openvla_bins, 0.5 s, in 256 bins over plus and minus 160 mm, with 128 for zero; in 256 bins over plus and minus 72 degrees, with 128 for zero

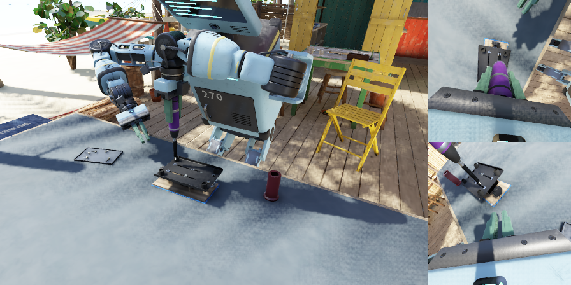R -250 -14 1014, 49 82 -27, -86 42 -28, 10. L -124 -81 860, -5 88 48, 48 -40 78, 33. Base. Camera 566, 4 -88 -47

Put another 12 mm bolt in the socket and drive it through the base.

125 129 129 133 129 129 24 128 132 130 128 128 128 1 128 128 128
